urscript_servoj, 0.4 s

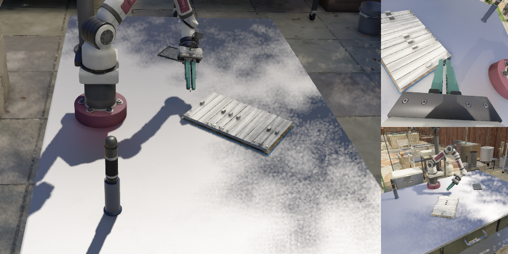R joints -38 48 108 -65 83 -56, 301 43 84, -2 -80 -60, -98 -10 17, 6. Camera 69 -1439 925, 13 82 -56, 99 -12 7
servoj([-0.6632, 0.8294, 1.8821, -1.1374, 1.4549, -0.9775])
rq_move(236)

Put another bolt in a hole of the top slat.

servoj([-0.5605, 0.9038, 2.0176, -1.3300, 1.4188, -0.6266])
rq_move(255)
